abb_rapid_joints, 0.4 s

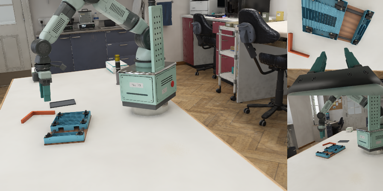R joints -53 45 7 92 -8 39 6, 294 433 936, 4 5 -100, -85 53 0, 58. Camera -783 1411 1347, 48 -83 -30, -87 -48 -6
MoveAbsJ [-52.8,45.4,7.1,92.0,-8.2,39.2,5.6], vmax, fine, tool0;
g_MoveTo 58.0;

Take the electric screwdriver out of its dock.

MoveAbsJ [-42.5,39.6,8.8,93.6,-7.4,44.1,-3.9], vmax, fine, tool0;
